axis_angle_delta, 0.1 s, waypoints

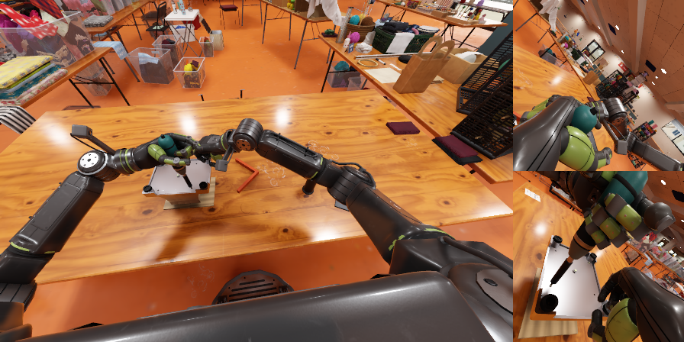R 498 104 165, 13 22 -97, 48 84 25, 4, tips 17 33 107, 18 61 108, 6 43 74, -10 40 66, -21 39 60. L 406 109 309, -50 -87 0, -86 50 -3, 19, tips 15 -23 124, 15 -71 125, 6 -44 74, -9 -37 71, -22 -33 68. Base. Head -8 52. Camera 98 -8 612, 61 -8 -79, -14 -99 0

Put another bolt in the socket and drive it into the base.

right position: 0.0 0.0 0.0; rotation: 0.91 0.39 0.17 0.2; gripper: 0.4; thumb: 0.0 0.0 0.0; index: 0.0 0.0 0.0; middle: 0.0 0.0 -0.1; ring: 0.0 0.0 0.0; little: 0.0 0.0 0.0
left position: 0.0 0.0 0.1; rotation: 0.89 -0.46 -0.04 0.4; gripper: 1.9; thumb: -0.1 0.1 0.0; index: 0.0 0.0 0.0; middle: 0.0 0.0 -0.2; ring: -0.1 -0.6 -1.1; little: 0.0 -0.8 -1.6
base: 0.0 0.0 0.0
head: -0.4 -0.1
